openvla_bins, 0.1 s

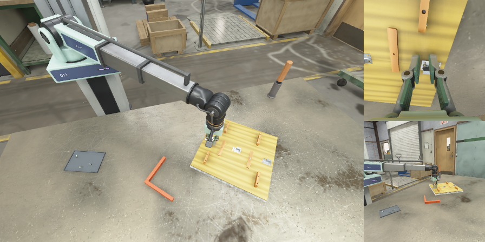R 135 90 744, 5 62 78, -95 -20 22, 15. Base. Camera 670, -1 -64 -77

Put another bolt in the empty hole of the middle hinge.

128 126 126 128 128 128 41 128 128 128
